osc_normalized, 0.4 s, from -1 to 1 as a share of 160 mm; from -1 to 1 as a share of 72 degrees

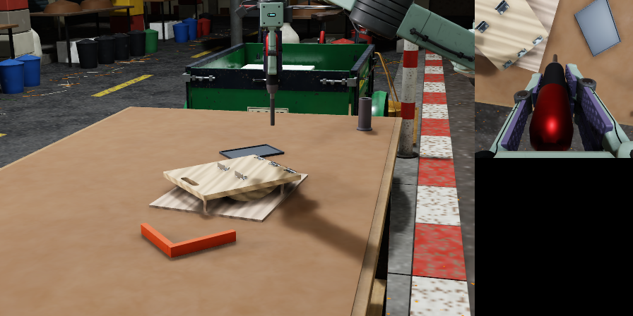R 733 -1 258, 0 0 -100, 20 -98 0, 29. Base. Camera 386 1511 483, 27 -92 -28, -96 -27 -2

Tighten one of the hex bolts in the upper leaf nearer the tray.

[0.181, 0.474, -0.097, 0.000, 0.001, 0.075, 0.75, 0.000, 0.000, 0.000]
